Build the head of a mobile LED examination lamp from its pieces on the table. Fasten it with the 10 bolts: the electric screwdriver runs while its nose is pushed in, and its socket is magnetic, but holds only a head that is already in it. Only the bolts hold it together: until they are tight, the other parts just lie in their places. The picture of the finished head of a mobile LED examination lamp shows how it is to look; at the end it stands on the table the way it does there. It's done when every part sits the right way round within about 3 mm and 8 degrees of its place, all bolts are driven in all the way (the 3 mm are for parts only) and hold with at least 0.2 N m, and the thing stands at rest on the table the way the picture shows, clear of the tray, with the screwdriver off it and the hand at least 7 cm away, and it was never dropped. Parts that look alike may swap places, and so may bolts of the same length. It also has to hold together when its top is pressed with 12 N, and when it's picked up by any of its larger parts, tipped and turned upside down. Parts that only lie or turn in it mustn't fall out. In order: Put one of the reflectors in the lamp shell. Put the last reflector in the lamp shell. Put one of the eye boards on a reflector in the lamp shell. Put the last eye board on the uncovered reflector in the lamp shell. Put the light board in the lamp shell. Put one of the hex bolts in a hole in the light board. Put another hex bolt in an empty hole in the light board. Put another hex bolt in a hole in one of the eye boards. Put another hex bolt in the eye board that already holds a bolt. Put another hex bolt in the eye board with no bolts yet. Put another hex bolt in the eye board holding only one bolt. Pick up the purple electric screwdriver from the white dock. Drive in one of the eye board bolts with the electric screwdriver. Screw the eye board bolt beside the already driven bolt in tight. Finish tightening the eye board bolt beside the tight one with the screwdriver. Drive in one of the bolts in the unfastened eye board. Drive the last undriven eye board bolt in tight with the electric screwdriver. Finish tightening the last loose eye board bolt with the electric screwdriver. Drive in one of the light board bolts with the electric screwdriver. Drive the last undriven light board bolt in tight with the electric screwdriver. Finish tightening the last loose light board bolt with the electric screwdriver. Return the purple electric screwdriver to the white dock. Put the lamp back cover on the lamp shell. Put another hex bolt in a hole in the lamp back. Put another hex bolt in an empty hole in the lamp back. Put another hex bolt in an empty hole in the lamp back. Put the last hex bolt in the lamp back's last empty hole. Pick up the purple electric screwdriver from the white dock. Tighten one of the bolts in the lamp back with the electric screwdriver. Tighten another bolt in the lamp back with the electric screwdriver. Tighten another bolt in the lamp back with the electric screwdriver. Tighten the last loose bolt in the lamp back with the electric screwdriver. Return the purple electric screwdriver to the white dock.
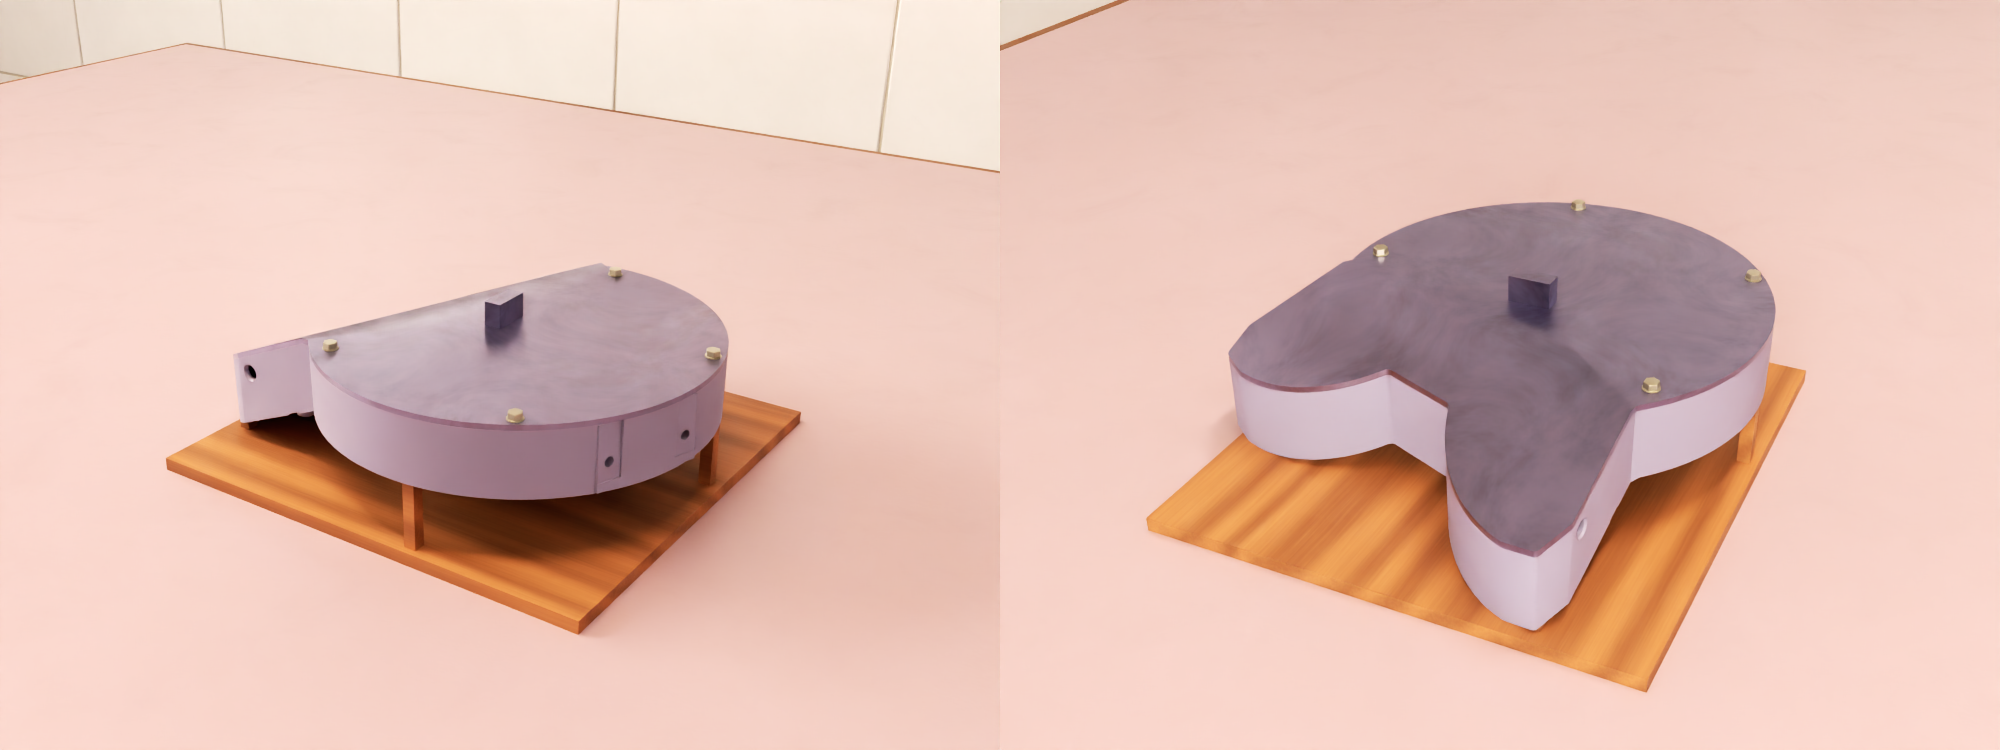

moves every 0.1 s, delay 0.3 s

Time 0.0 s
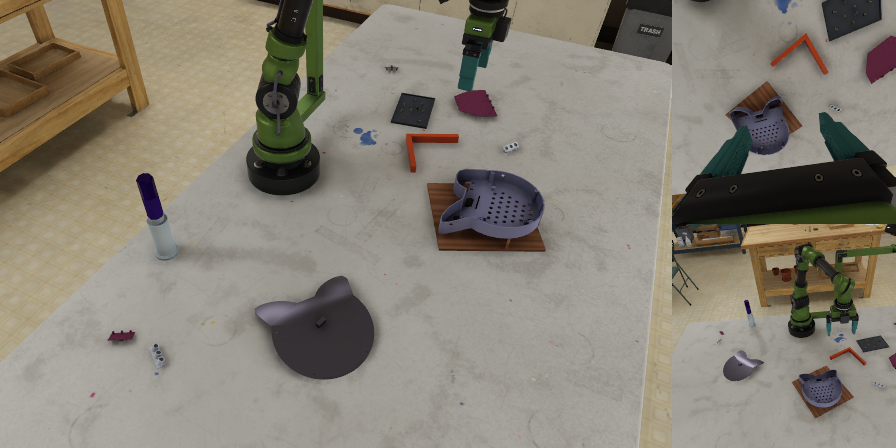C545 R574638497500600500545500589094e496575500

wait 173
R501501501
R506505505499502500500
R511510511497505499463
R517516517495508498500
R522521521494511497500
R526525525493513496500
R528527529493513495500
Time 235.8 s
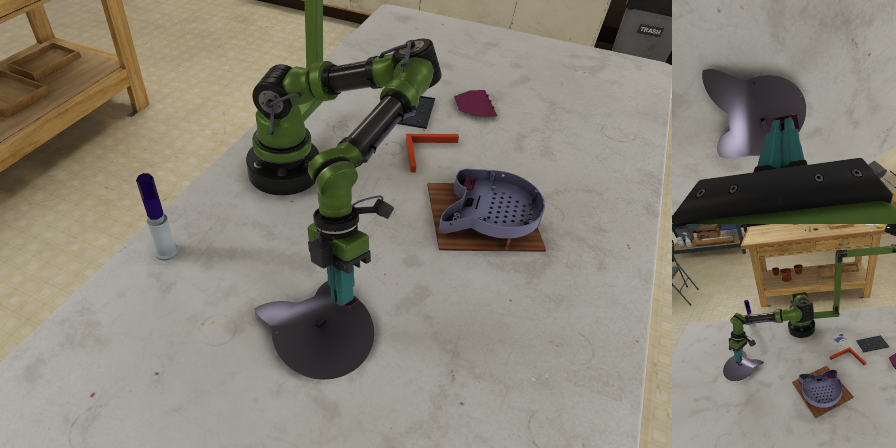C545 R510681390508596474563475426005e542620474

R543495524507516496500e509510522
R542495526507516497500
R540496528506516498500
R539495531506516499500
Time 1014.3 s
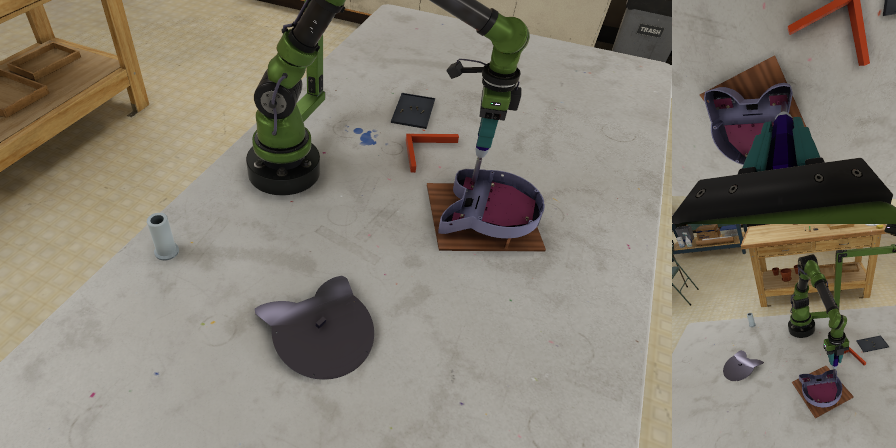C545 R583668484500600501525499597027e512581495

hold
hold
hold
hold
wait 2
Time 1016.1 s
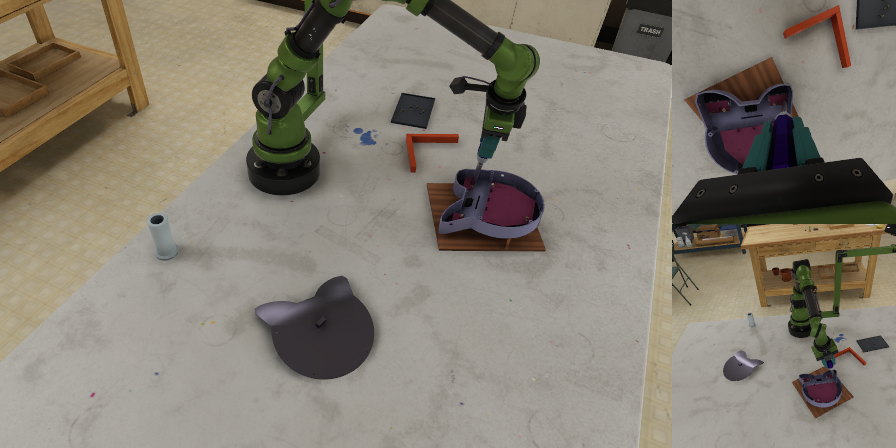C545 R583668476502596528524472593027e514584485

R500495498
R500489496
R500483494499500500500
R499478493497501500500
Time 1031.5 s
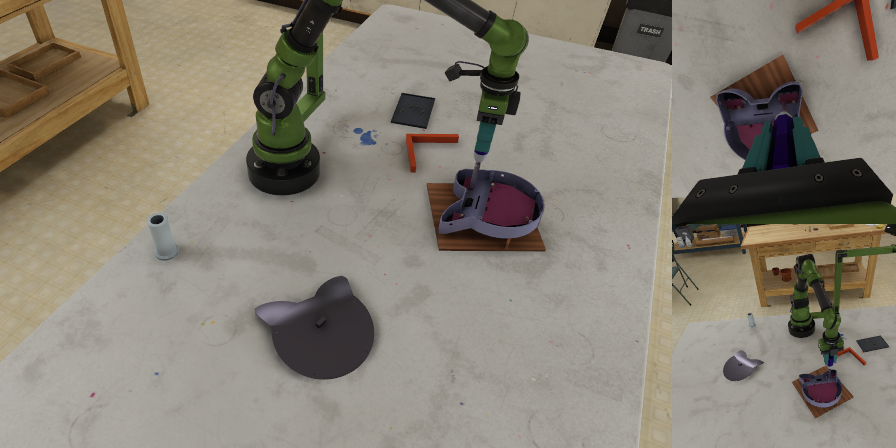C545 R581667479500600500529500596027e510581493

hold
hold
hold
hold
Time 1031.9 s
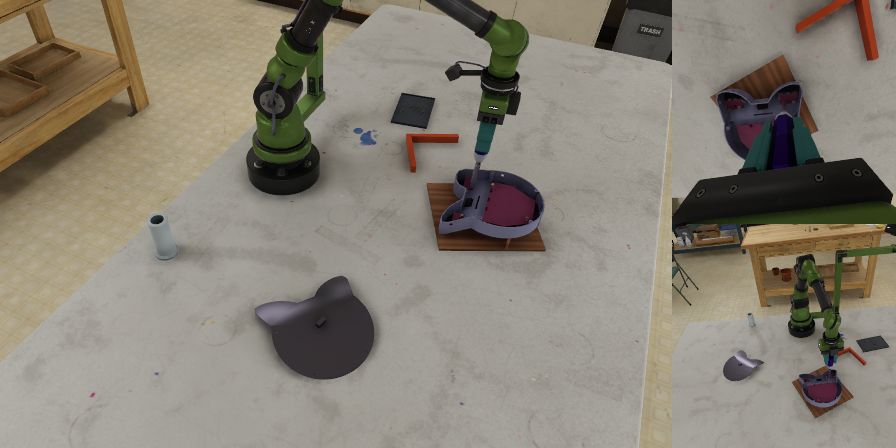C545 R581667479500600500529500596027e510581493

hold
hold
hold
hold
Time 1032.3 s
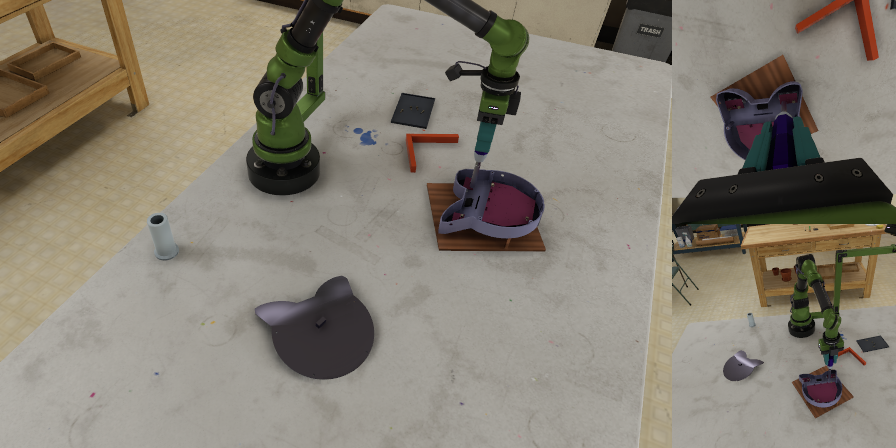C545 R581667479500600500529500596027e510581493

hold
hold
hold
hold
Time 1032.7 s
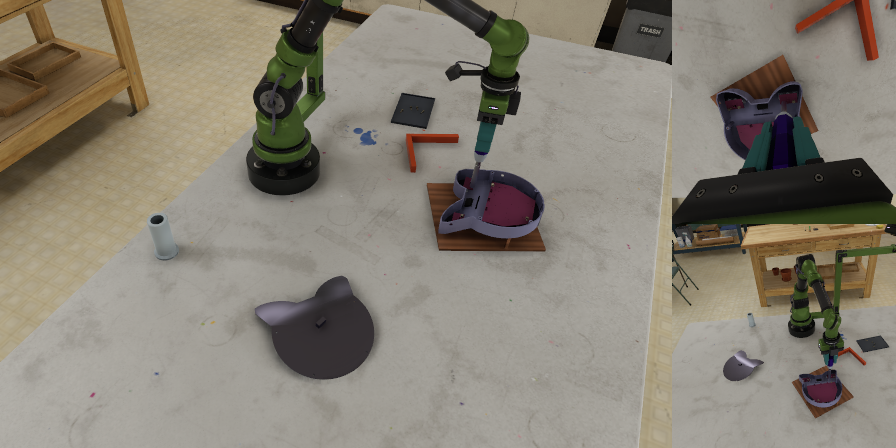C545 R581667479500600500529500596027e510581493

hold
hold
R500500500
R500503500
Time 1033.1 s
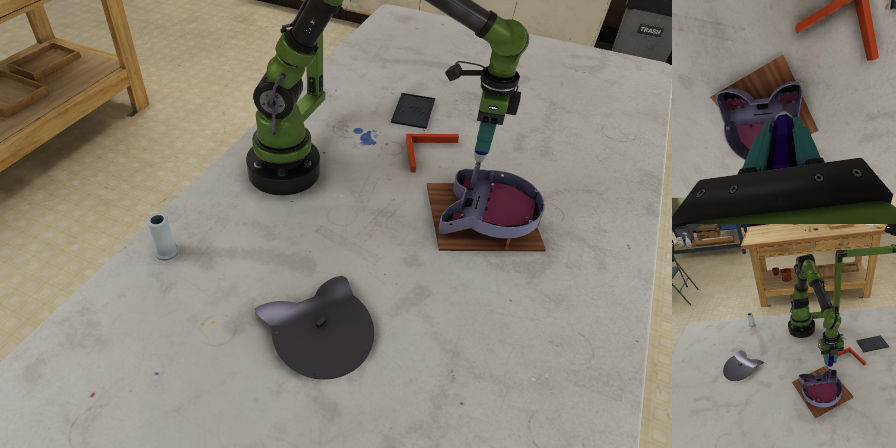C545 R581667479500600500529500596027e510581493

R500504500
R501504500
R500504500
R500504500
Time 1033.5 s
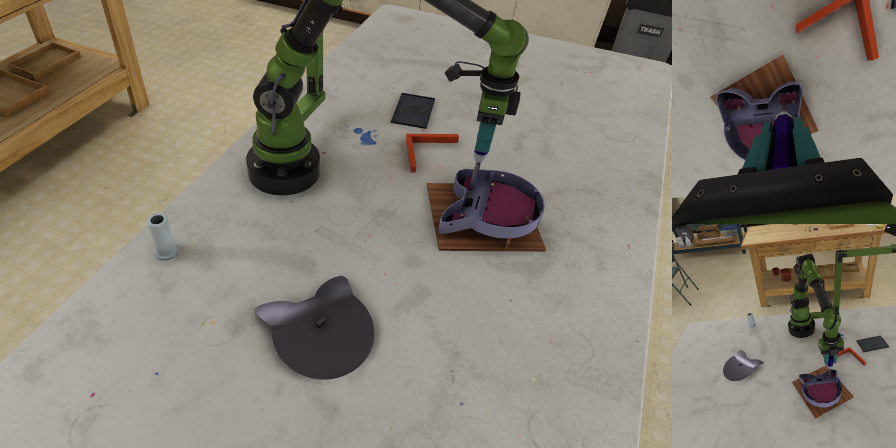C545 R581667479500600500529500596027e510581493

R500504500
R500504500
hold
R500504500
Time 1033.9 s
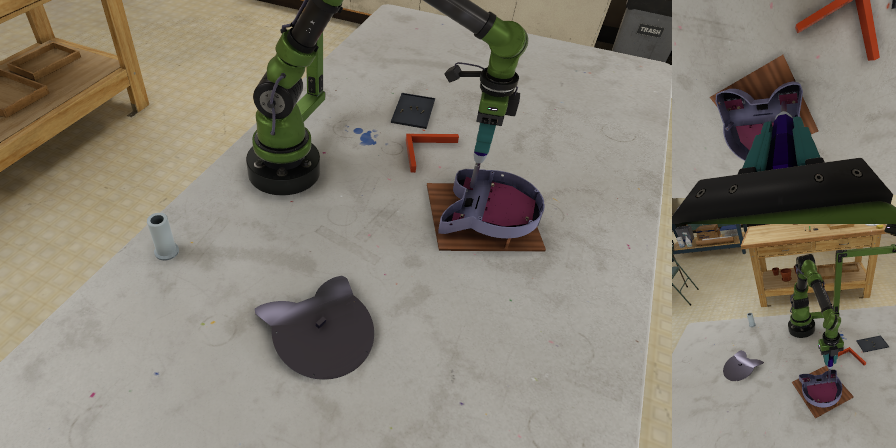C545 R581668479500600500529500596027e510581493

R500505500
hold
hold
hold
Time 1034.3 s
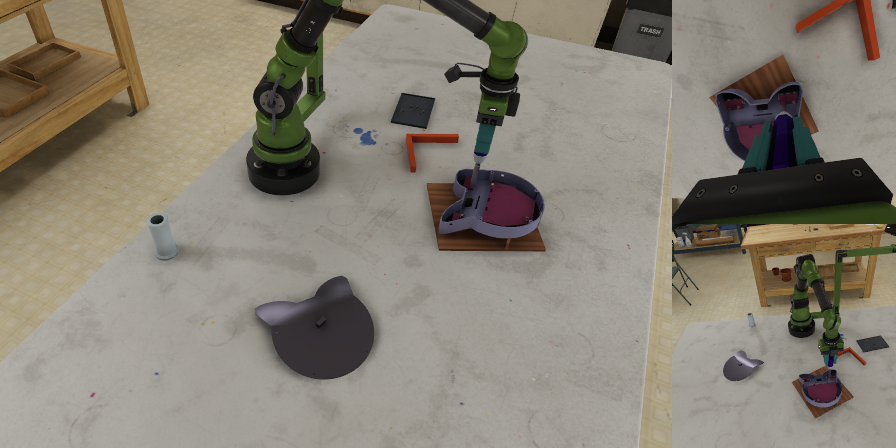C545 R581668479500600500529500596027e510581493

hold
hold
hold
hold
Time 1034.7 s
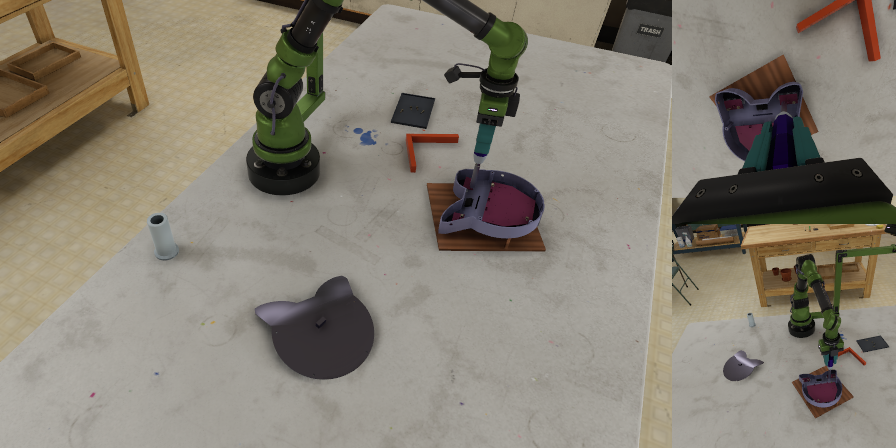C545 R581668479500600500529500596027e510581493

hold
hold
hold
hold
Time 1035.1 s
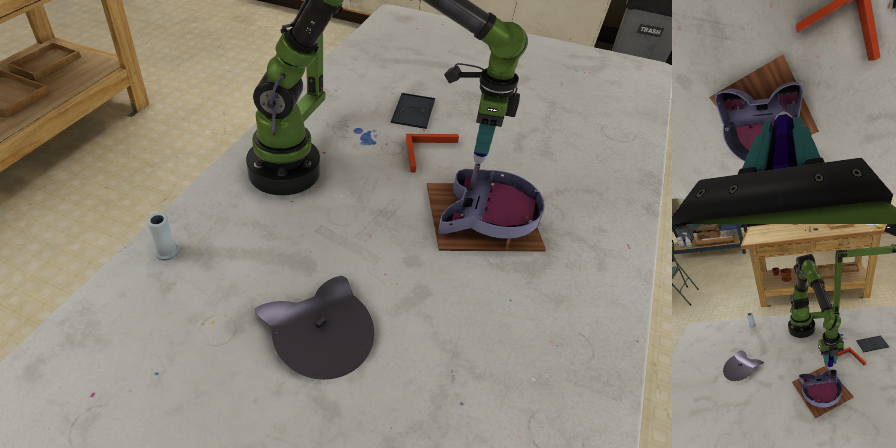C545 R581668479500600500529500596027e510581493

hold
hold
hold
hold
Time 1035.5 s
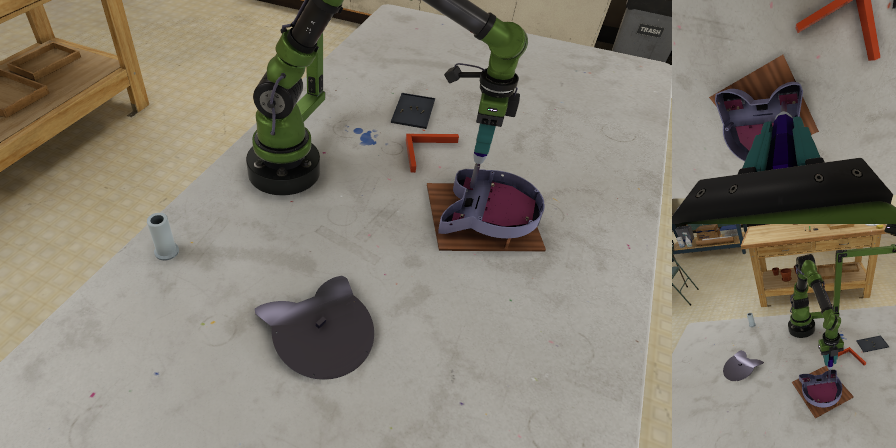C545 R581668479500600500529500596027e511581493

hold
hold
hold
hold
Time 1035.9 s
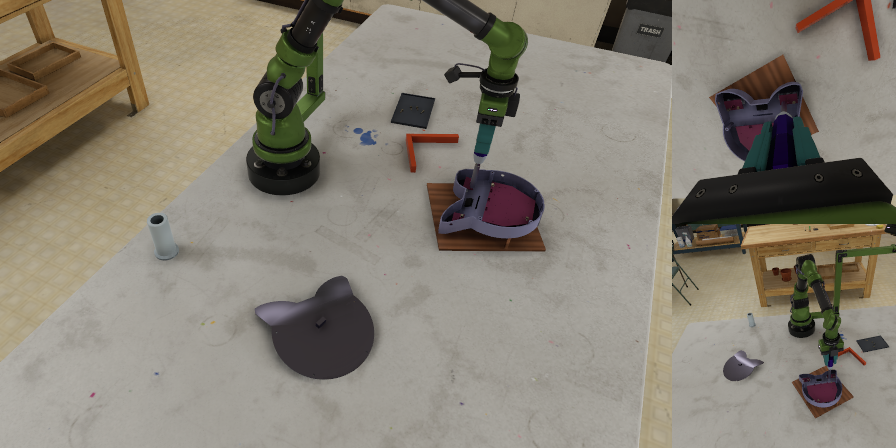C545 R581668479500600500529500596027e511581493

hold
hold
hold
hold
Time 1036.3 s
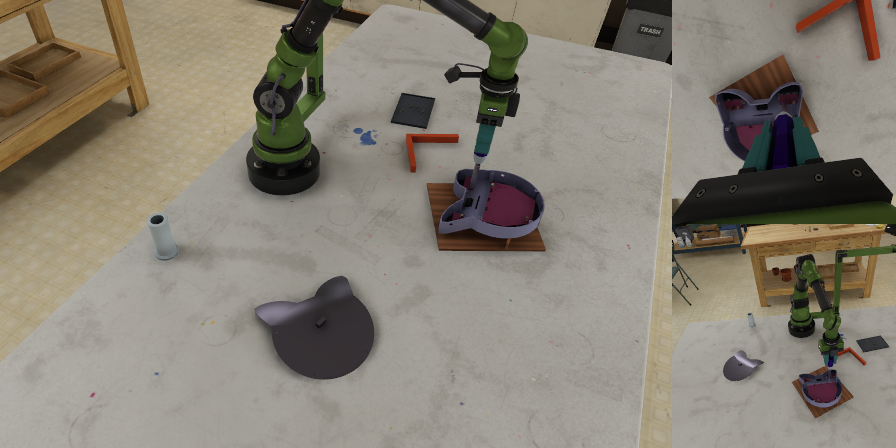C545 R581668479500600500529500596027e511581493

hold
hold
hold
hold
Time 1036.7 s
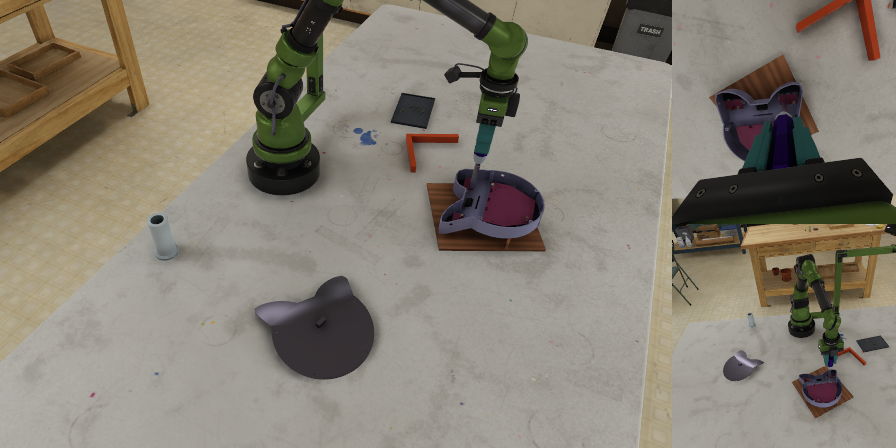C545 R581668479500600500529500596027e511581493

hold
hold
hold
hold
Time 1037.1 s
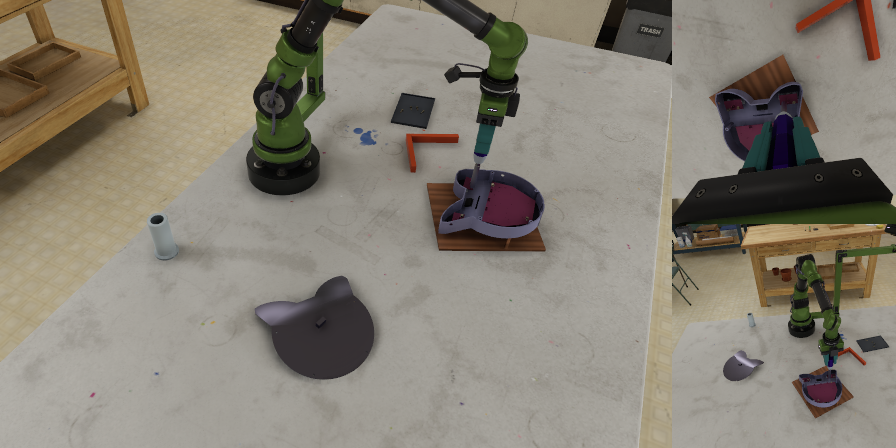C545 R581668479500600500529500596027e510581493

hold
hold
hold
hold
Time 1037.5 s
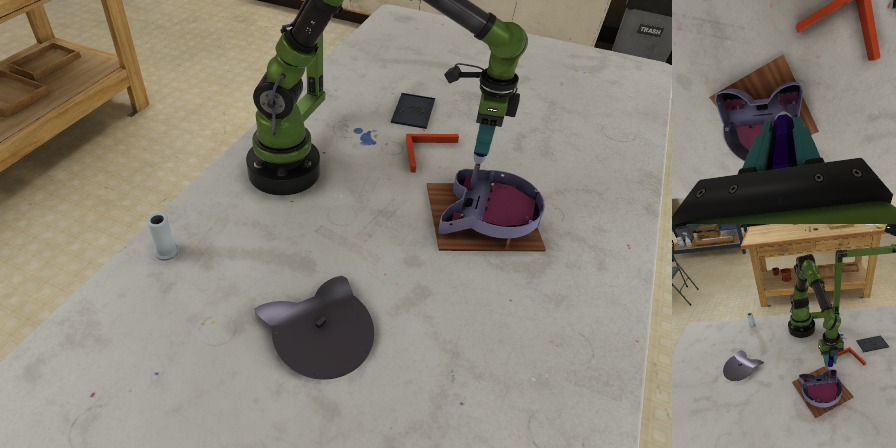C545 R581668479500600500529500596027e510581493

hold
hold
hold
hold
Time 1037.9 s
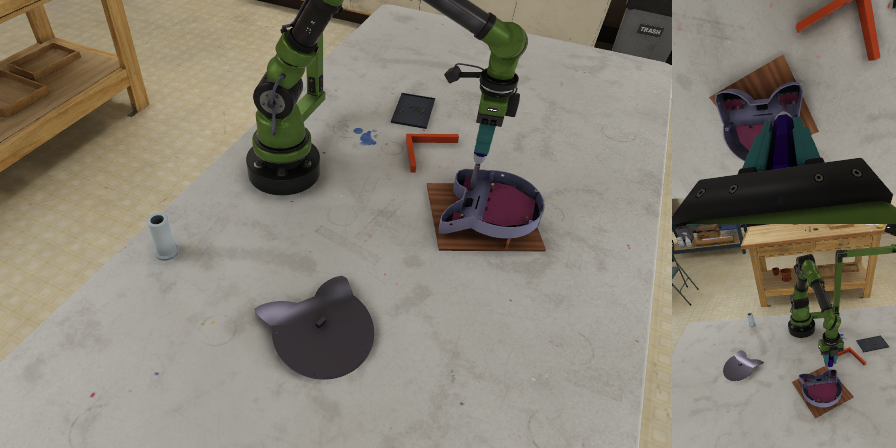C545 R581668479500600500529500596027e510581493

hold
hold
hold
hold
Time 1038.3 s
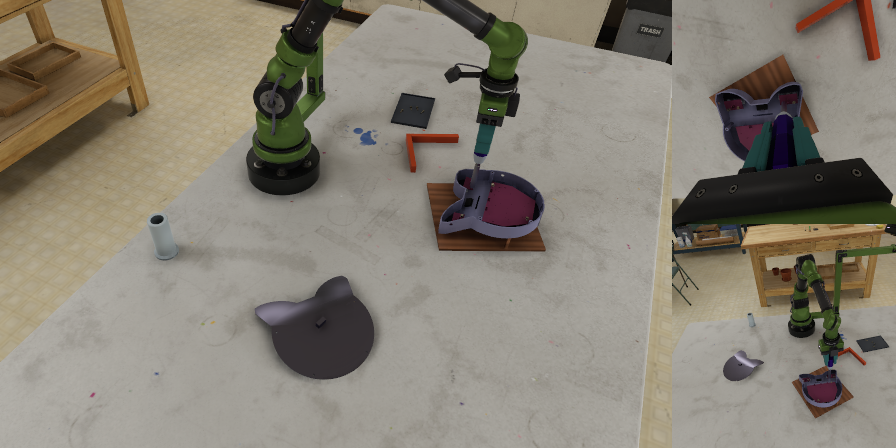C545 R581668479500600500529500596027e510581493

hold
hold
hold
hold
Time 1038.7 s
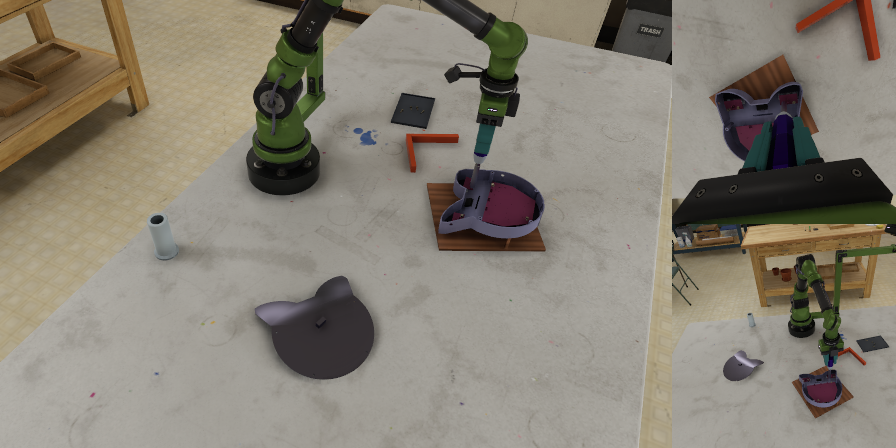C545 R581668479500600500529500596027e510581493

hold
hold
hold
hold
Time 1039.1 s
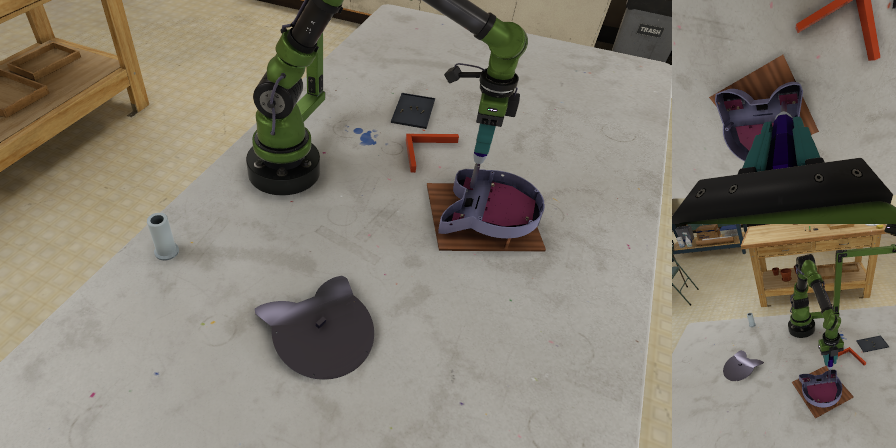C545 R581668479500600500529500596027e510581493

hold
hold
hold
hold
hold
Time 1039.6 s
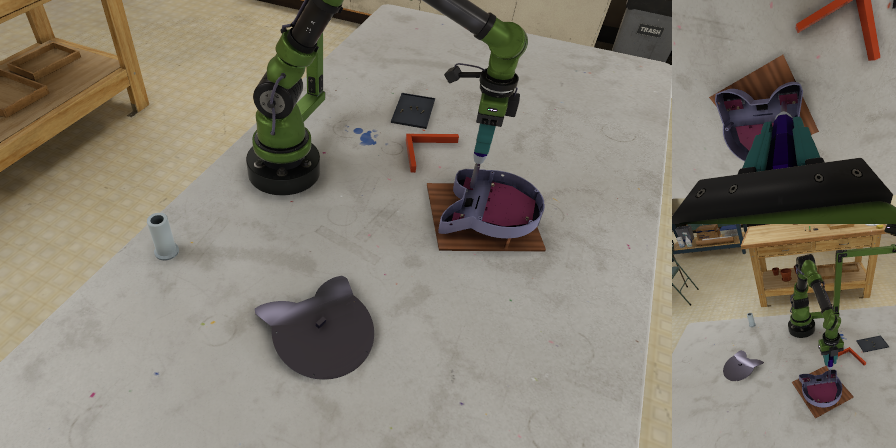C545 R581668479500600500529500596027e510581493

hold
hold
hold
hold
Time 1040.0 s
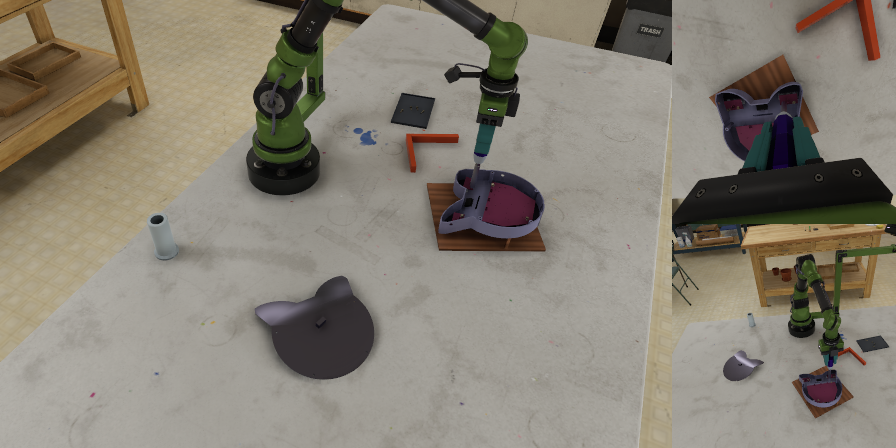C545 R581668479500600500529500596027e510581493

hold
hold
hold
hold
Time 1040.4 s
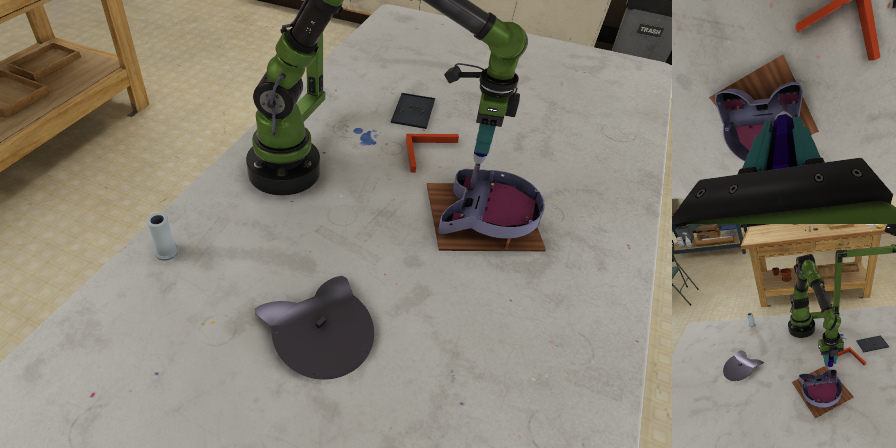C545 R581668479500600500529500596027e510581493

hold
hold
hold
hold
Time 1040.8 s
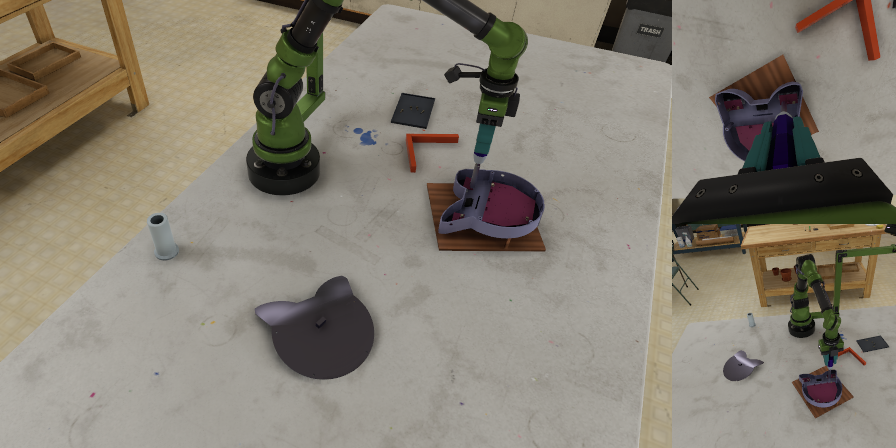C545 R581668479500600500529500596027e510581493

hold
R499502498502500498500
R497500495505500496500
R494500492508500494500
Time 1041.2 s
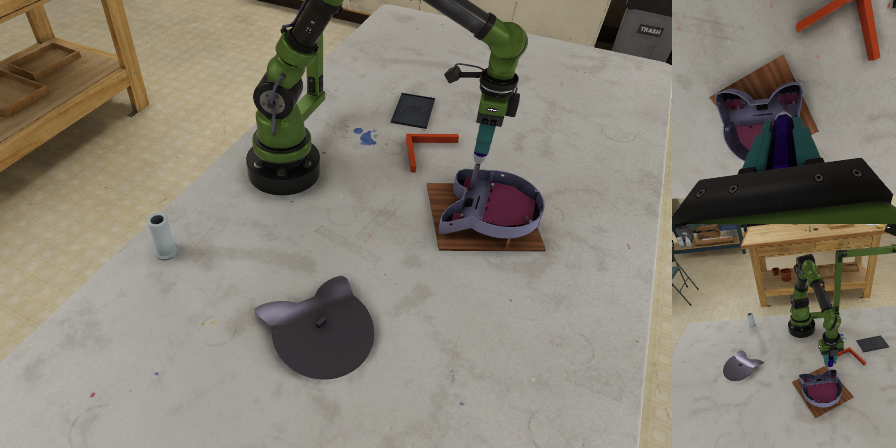C545 R581668479500600500529500596027e510581493

R491502489511500491500
R490503488512500490500
R491504489512500491500
R491505489512500491500
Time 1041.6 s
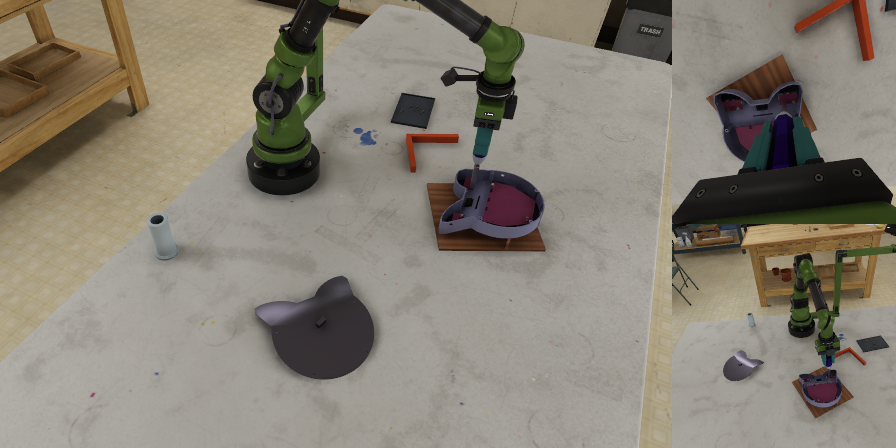C545 R580667476506600508529491595027e507580491

R491505489512500491500
R494504492508500493500
R497500496504500497500
R498494498
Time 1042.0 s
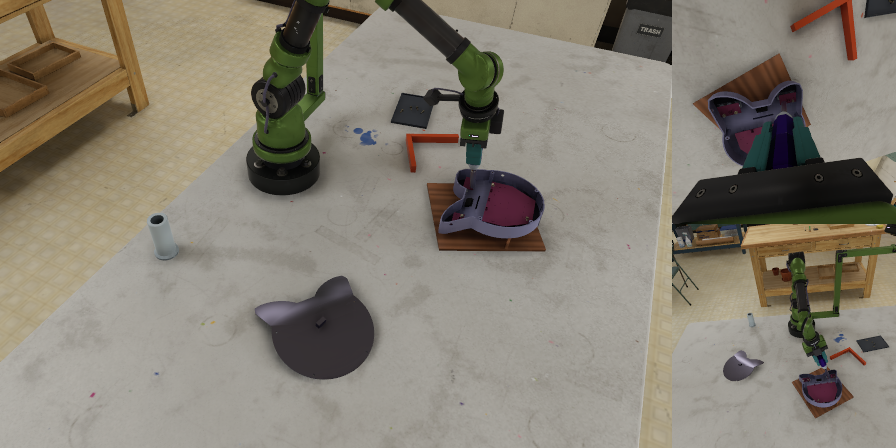C545 R576668472519595524526471592027e502578486

R497489496
R496483493
R495477491
R494474489498502502500
